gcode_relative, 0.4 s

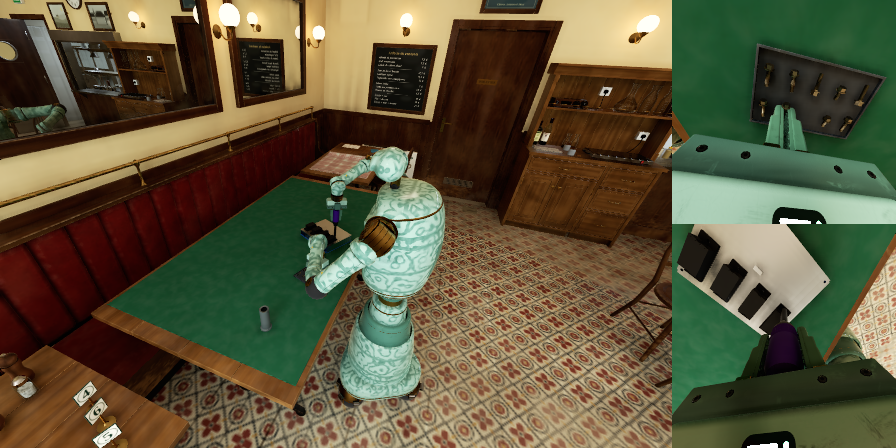R 408 -258 189, 0 0 -100, -87 -50 0, 37. L 375 55 16, 0 0 -100, 95 -30 0, 4. Base. Camera -81 1052 996, 30 -80 -52, -93 -37 4

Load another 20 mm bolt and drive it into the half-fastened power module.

T1 G91 G1 X0.8 Y2.0 Z17.4 A0.0 B0.0 C0.0 S27.3
T2 G91 G1 X2.0 Y-0.6 Z14.6 A0.2 B-0.6 C-0.5 S0.4
